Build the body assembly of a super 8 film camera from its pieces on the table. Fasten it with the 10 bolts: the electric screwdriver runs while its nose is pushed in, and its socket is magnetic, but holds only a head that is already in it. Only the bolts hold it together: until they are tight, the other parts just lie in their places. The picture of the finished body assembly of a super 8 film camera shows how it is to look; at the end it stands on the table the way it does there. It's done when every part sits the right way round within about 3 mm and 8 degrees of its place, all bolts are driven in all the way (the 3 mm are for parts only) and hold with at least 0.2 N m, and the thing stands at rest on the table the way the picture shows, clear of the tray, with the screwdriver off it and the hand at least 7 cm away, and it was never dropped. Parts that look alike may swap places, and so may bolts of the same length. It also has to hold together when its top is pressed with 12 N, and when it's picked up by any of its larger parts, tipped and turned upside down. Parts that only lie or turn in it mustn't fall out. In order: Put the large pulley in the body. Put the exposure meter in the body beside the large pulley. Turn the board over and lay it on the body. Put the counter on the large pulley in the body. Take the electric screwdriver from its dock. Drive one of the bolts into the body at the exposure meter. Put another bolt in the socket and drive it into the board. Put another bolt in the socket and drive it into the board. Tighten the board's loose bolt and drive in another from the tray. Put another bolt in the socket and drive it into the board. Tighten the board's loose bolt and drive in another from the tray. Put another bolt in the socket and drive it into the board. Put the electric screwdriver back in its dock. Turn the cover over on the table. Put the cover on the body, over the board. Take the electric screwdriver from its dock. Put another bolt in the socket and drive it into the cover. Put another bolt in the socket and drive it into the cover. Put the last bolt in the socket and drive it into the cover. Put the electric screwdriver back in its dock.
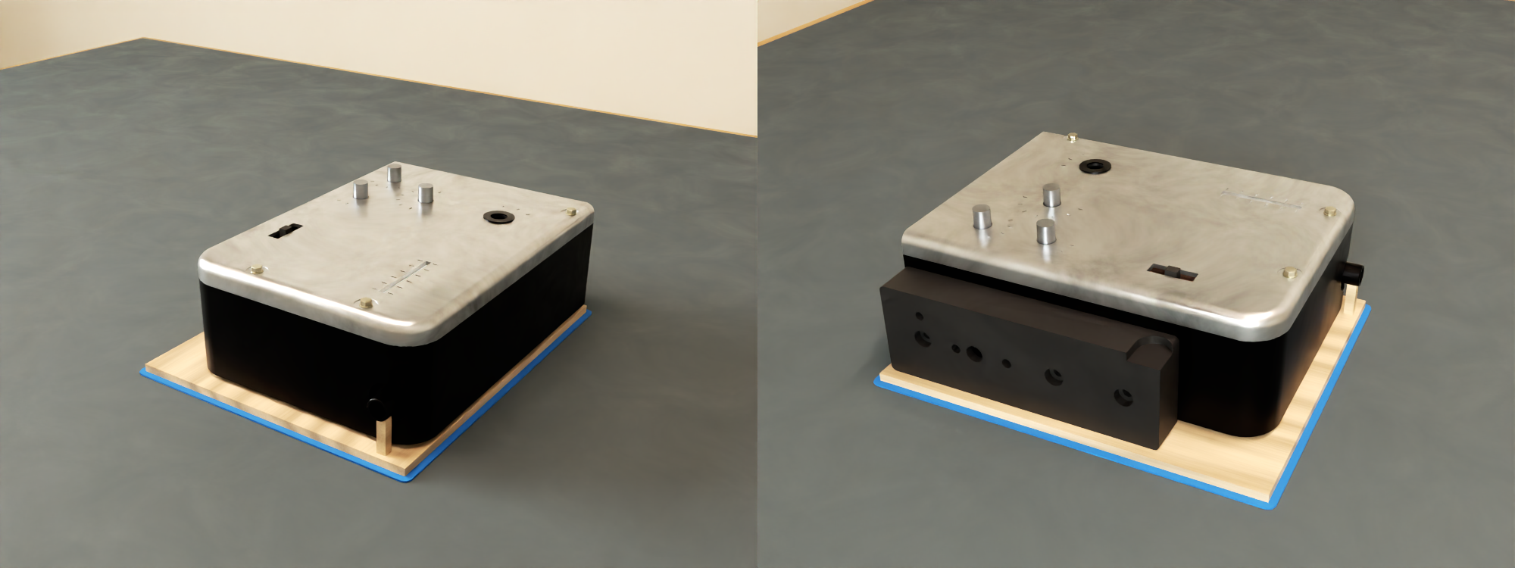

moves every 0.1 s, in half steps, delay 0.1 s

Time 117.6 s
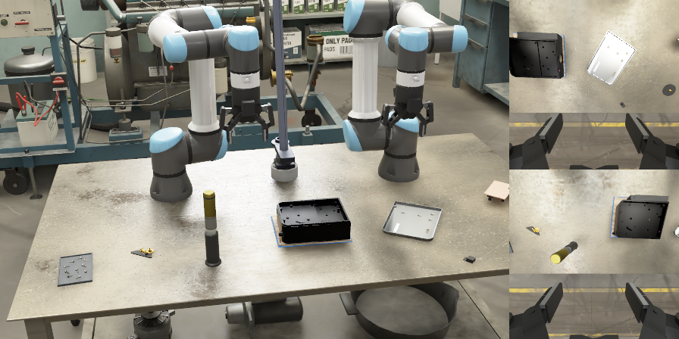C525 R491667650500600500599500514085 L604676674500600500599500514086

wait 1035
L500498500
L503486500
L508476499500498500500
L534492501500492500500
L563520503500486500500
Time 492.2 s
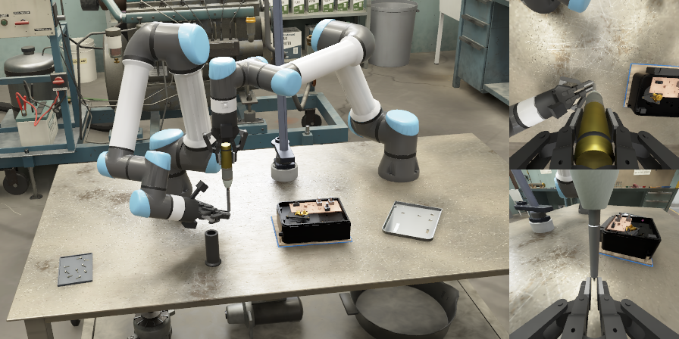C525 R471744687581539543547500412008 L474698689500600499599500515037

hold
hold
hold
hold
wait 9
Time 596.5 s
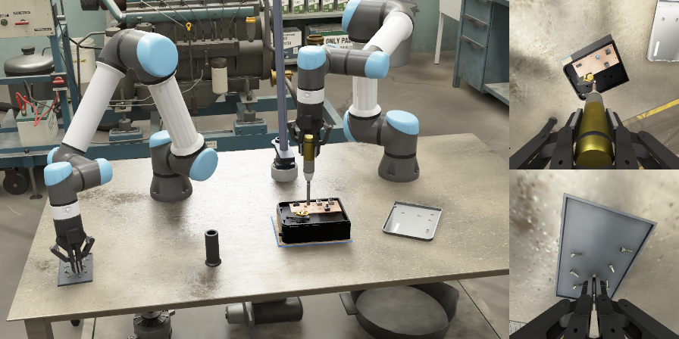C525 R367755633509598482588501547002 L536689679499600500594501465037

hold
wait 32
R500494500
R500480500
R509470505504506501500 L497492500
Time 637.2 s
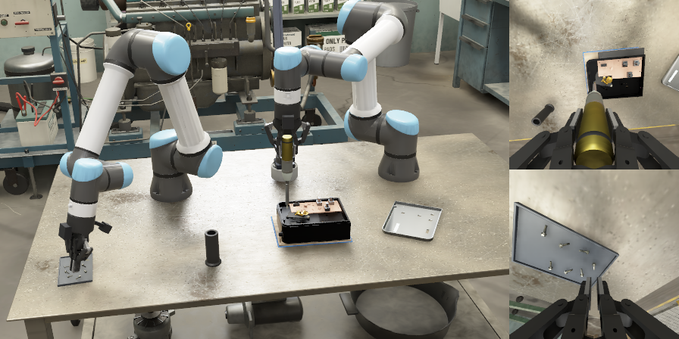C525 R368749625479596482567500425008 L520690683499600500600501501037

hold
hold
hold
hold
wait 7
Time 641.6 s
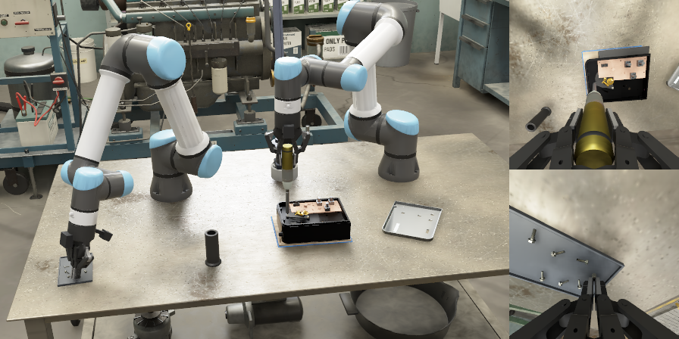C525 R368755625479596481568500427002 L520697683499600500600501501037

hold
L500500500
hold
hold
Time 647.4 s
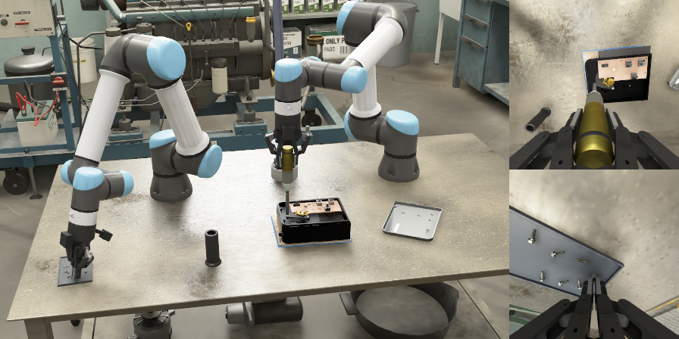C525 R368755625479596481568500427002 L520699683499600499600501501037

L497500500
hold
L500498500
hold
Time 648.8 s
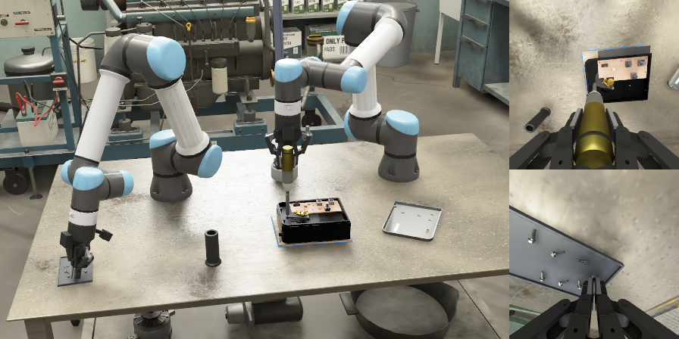C525 R368755625479596481568500427002 L520699683499600499600501501037

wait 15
L500502500
L500506500
L499508502
L499510502
hold
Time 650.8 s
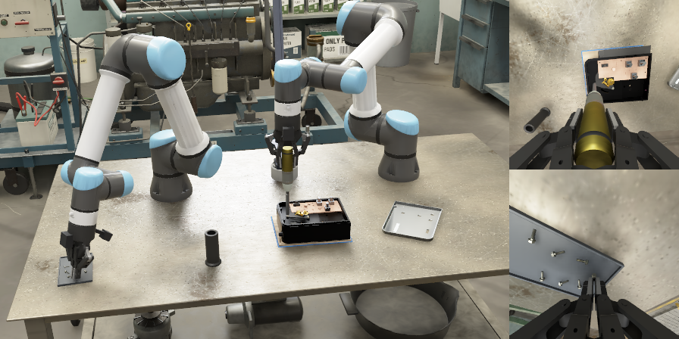C525 R368755625479596481568500427002 L520699683499600499600501501037

L500506500
hold
hold
L500508500
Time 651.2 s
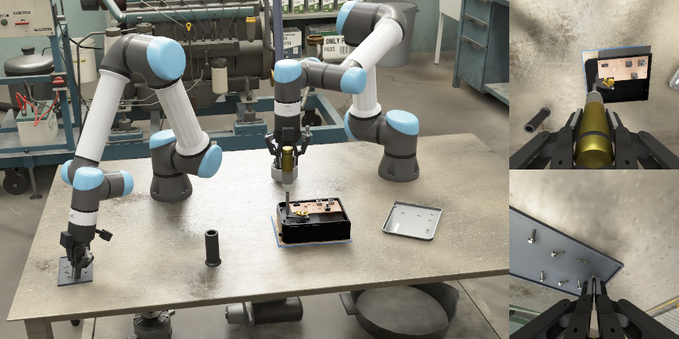C525 R368755625479596481568500427002 L520699683499600499600501501037

hold
hold
hold
hold
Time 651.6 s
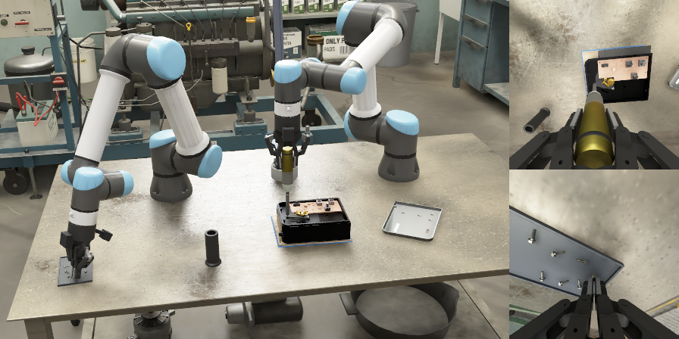C525 R368755625479596481568500427002 L520699683499600499600501501037

hold
L500508500
hold
hold
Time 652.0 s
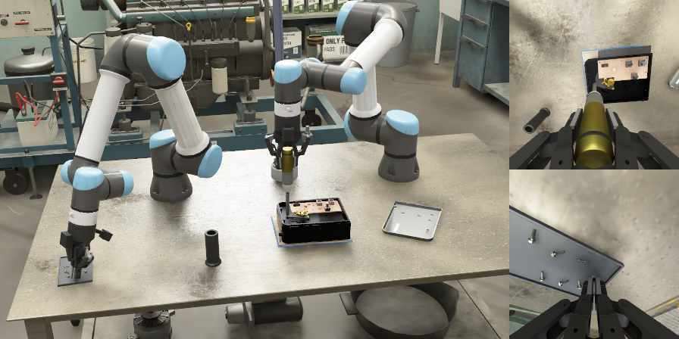C525 R368755625479596481568500427002 L520700683499600499600501501037

hold
hold
hold
hold
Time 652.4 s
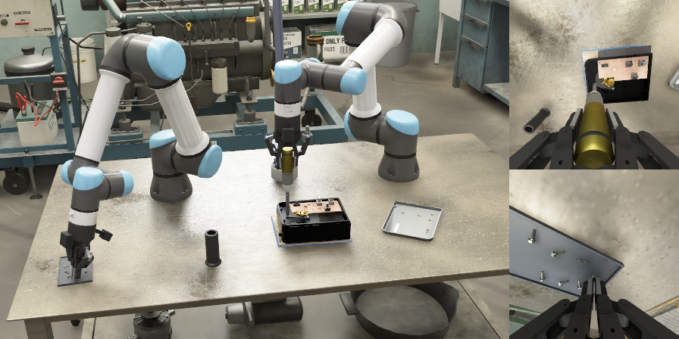C525 R368755625479596481568500427002 L520700683499600499600501501037

L500508500
hold
hold
hold
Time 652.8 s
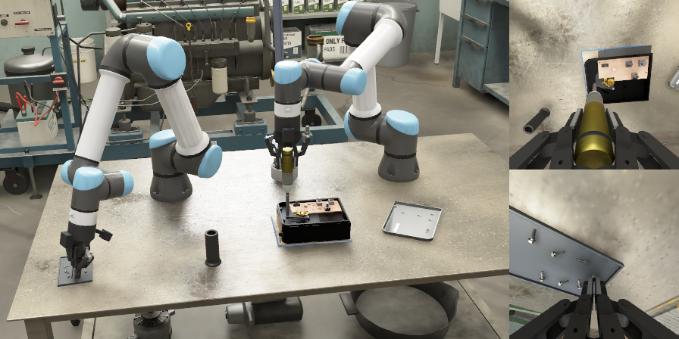C525 R368755625479596481568500427002 L520700683499600500600501501037

hold
hold
hold
hold
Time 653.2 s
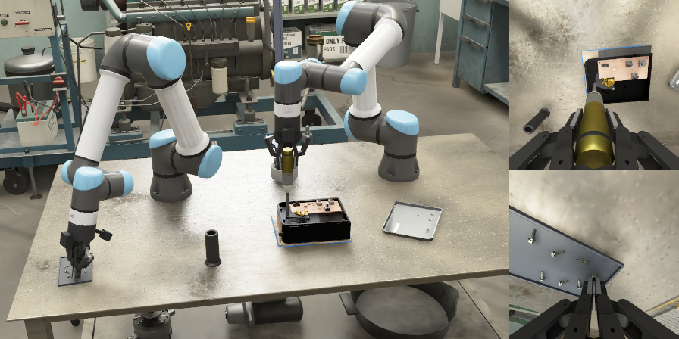C525 R368755625479596481568500427002 L520700683499600500600501501037

L499508502
hold
hold
hold
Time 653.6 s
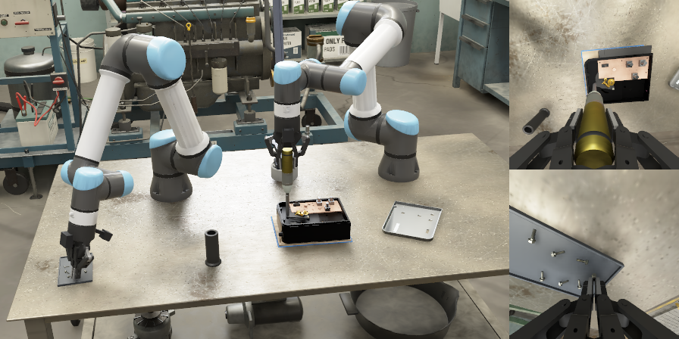C525 R368755625479596481568500427002 L520700683500600499600500501037

hold
hold
hold
L500508500
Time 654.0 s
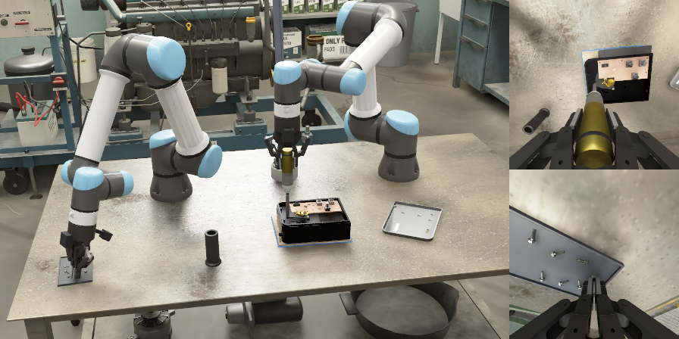C525 R368755625479596481568500427002 L520700683500600499600500501037

hold
hold
hold
hold
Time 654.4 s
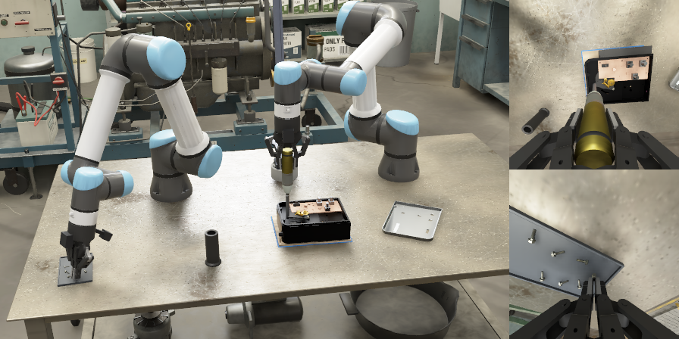C525 R368755625479596481568500427002 L520700683500600499600501501037

hold
hold
hold
hold
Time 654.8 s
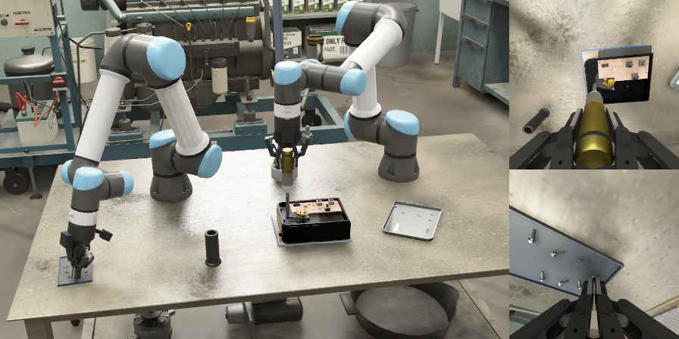C525 R368755625479596481568500427002 L520700683500600499600500501037

hold
hold
L500500500
L500492500
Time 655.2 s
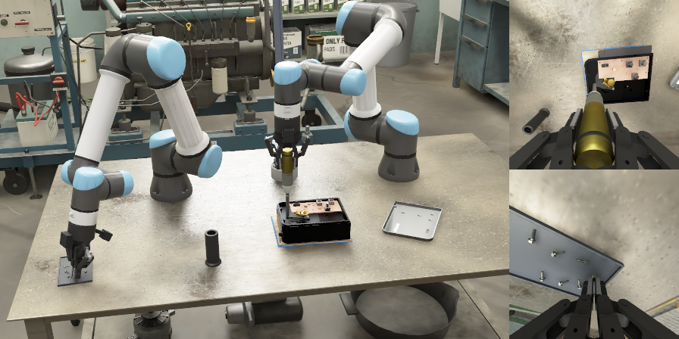C525 R368755625479596481568500427002 L520700683500600499600501501037

L500476500
L497454500
L497448500
L500460500
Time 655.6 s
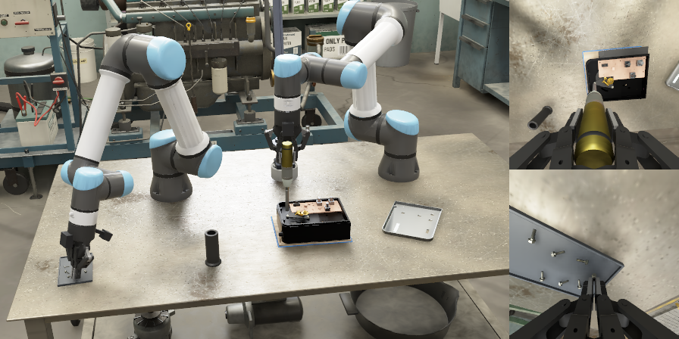C525 R368755625479596481568500427002 L519693683499600499600501501037

L502476501
L500488500
hold
hold
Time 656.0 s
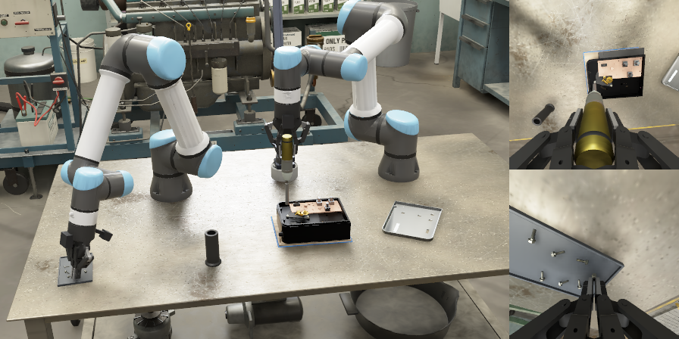C525 R368755625479596481568500427002 L520690683499600500600501501037

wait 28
L503494500
L510488497
L522484494
L545490491
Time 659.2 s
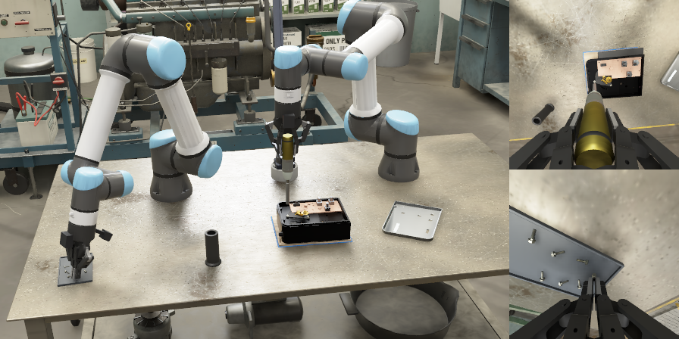C525 R368755625479596481568500427002 L521688683499600500600501501037

L560496491
L559498490
L546500490
L528506494
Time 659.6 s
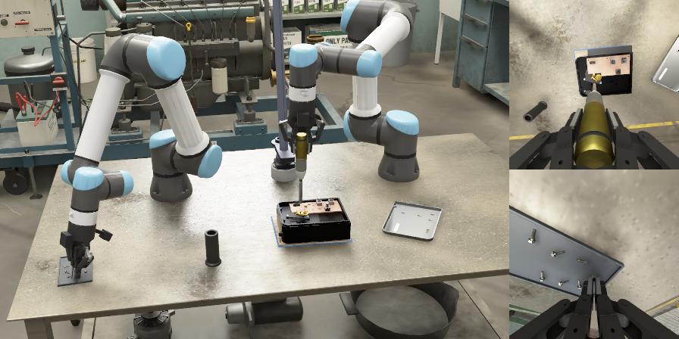C525 R368755625479596481568500427002 L533688680499600500600501501037

L514510498
L506506499
hold
hold
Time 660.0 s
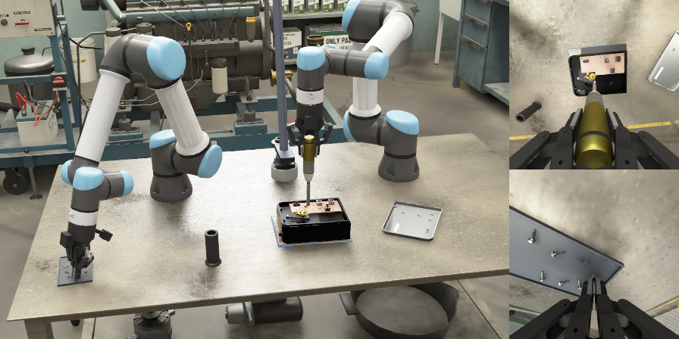C525 R368755625479596481568501427002 L536689680499600500600501501037

hold
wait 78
L500500500500496500500
L500508500500486500500
L500516500500478500500
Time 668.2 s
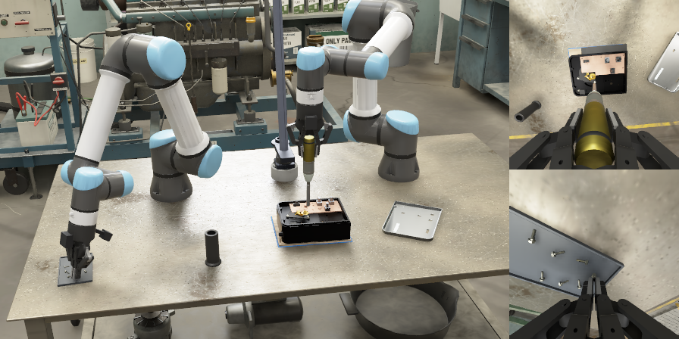C525 R368755625479596481568500427002 L536690680499600500600501506037

L500522500500472500500
L498522499500468500500
L500520500500468500500
L502518501500474500500
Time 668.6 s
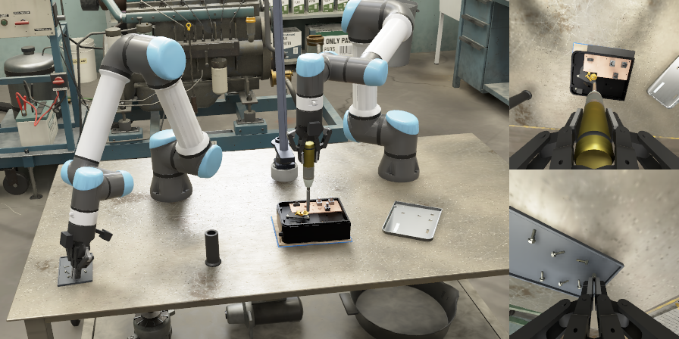C525 R368755625479596481568500427002 L535695680499600500596501528037

L502516501500486500500
L500512500
L500506500
hold
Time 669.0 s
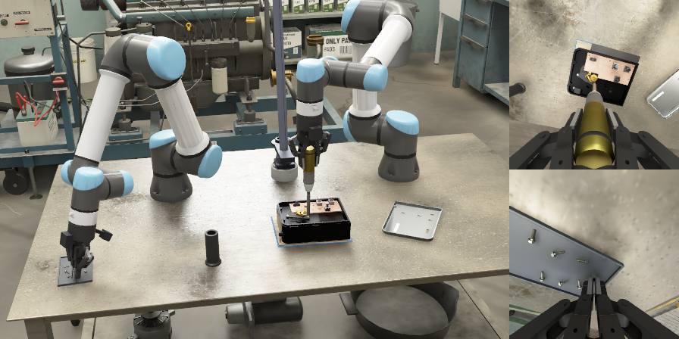C525 R368755625479596481568500427002 L536698680499600500594501534037

hold
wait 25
L500498497
hold
L500500497
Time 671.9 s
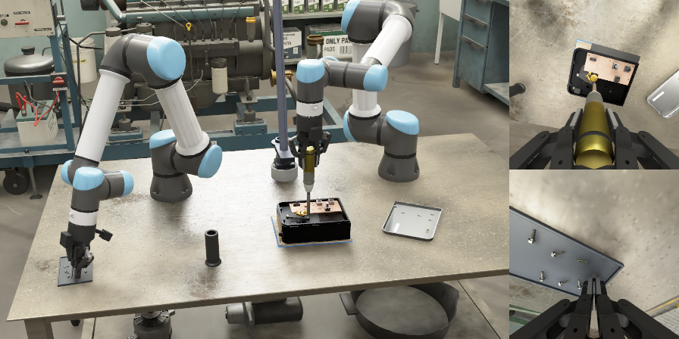C525 R368755625479596481568500427002 L536698680499600500594501534037

hold
hold
hold
L499500502
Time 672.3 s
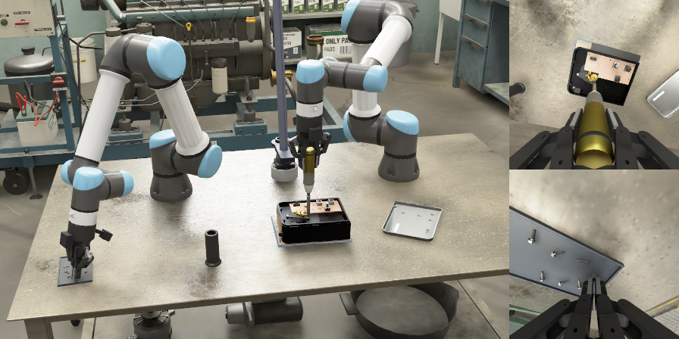C525 R368755625479596481568500427002 L536699679500600500594501534037

hold
L502500501
hold
hold
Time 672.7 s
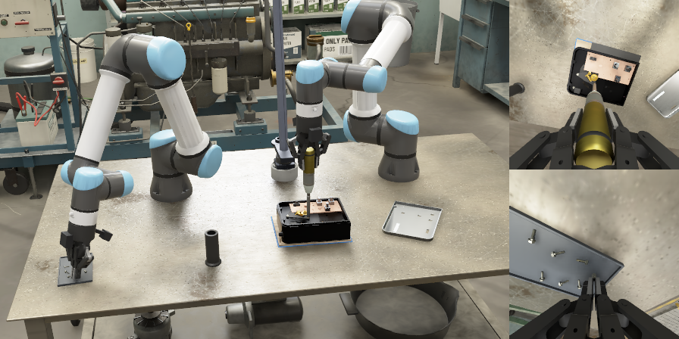C525 R368755625479596481568500427002 L536699680500600499594501534037

L501496498
hold
hold
hold
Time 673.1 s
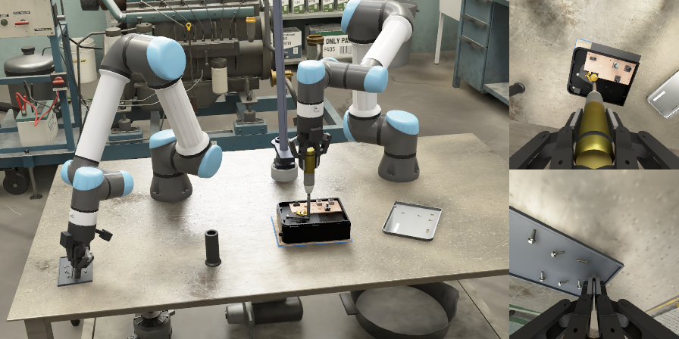C525 R368755625479596481568500427002 L536699679499600500594501534037

hold
hold
hold
hold
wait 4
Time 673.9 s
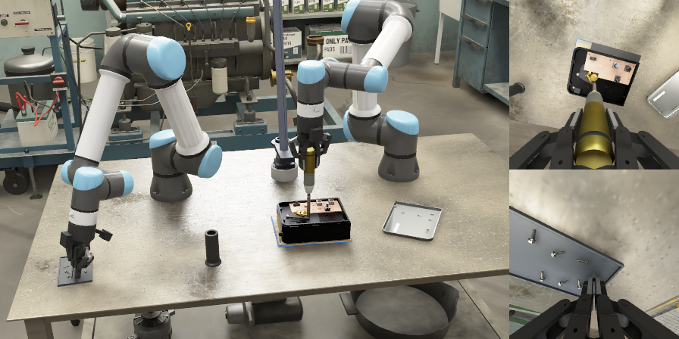C525 R368755625479596481568500427002 L536699679499600500594501534037

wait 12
L500498500
L500504500
L500508500
L500510500
